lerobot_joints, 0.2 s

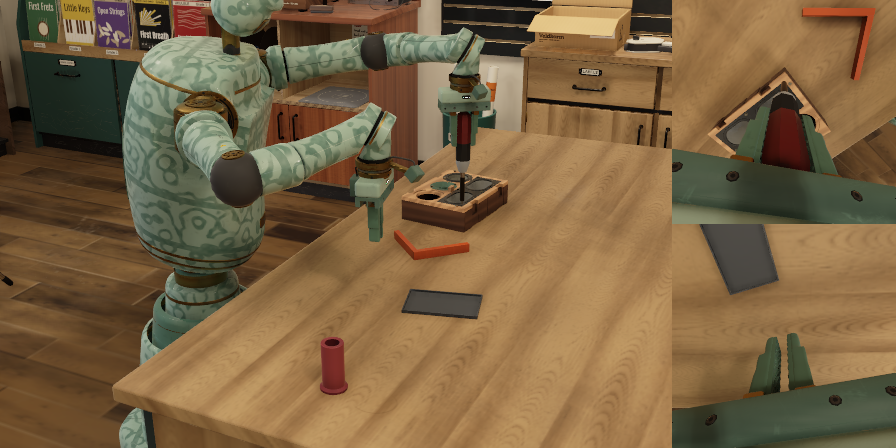R joints 100 70 -81 118 131 -117 -82, 449 -327 164, 1 1 -100, -18 -98 -1, 9. L joints 110 14 -86 63 136 -123 12, 615 92 221, 0 1 -100, -99 -17 0, 31. Torso joints 228. Base. Camera 593 -1972 855, -12 92 -38, 99 12 -3
{"right_j1.pos": 99.6, "right_j2.pos": 69.6, "right_j3.pos": -80.8, "right_j4.pos": 118.4, "right_j5.pos": 131.3, "right_j6.pos": -117.4, "right_j7.pos": -81.7, "right_grip.pos": 8, "left_j1.pos": 110.0, "left_j2.pos": 13.9, "left_j3.pos": -85.6, "left_j4.pos": 62.9, "left_j5.pos": 135.7, "left_j6.pos": -122.6, "left_j7.pos": 11.8, "left_grip.pos": 29, "t1.pos": 227.9, "forward.pos": 0.0, "left.pos": 0.0, "turn_left.pos": 0.0}

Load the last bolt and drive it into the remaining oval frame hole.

{"right_j1.pos": 99.5, "right_j2.pos": 75.7, "right_j3.pos": -79.2, "right_j4.pos": 116.1, "right_j5.pos": 133.3, "right_j6.pos": -119.7, "right_j7.pos": -88.6, "right_grip.pos": 9, "left_j1.pos": 110.2, "left_j2.pos": 13.9, "left_j3.pos": -85.6, "left_j4.pos": 62.9, "left_j5.pos": 135.8, "left_j6.pos": -122.7, "left_j7.pos": 11.9, "left_grip.pos": 17, "t1.pos": 228.0, "forward.pos": 0.0, "left.pos": 0.0, "turn_left.pos": 0.0}
